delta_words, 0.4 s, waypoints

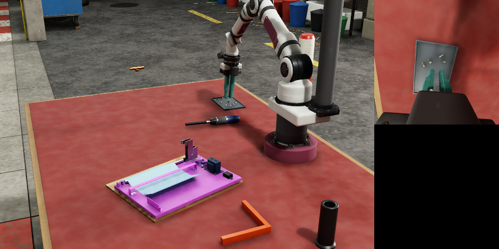R 163 653 1879, -6 100 2, -92 -5 -38, 10. Camera 1456, -1 38 92, 100 2 0

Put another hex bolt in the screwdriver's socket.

R right 4 down 14 away 11 tipnear 1 cw 4 tipright 4 close 1
